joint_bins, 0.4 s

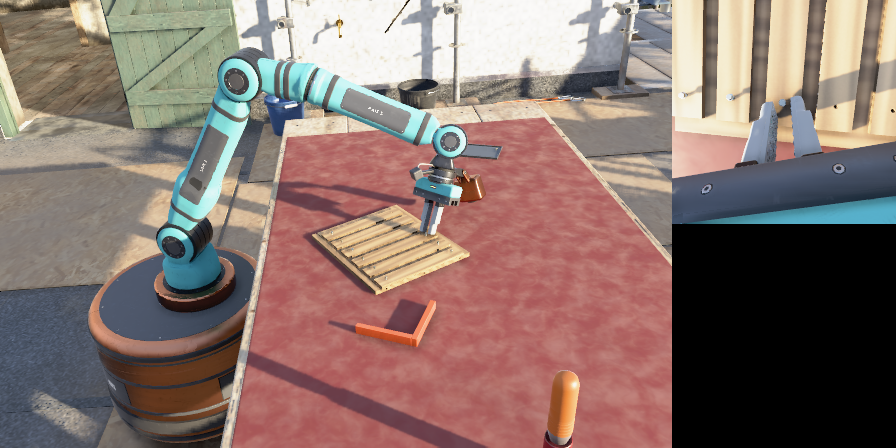R joints 18 25 86 -22 81 -57, 782 -316 33, -29 -31 -91, -71 70 -1, 15. Base. Camera 610 -1668 832, -4 87 -49, 100 0 -8

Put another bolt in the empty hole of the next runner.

127 127 120 129 137 126 35 128 128 128
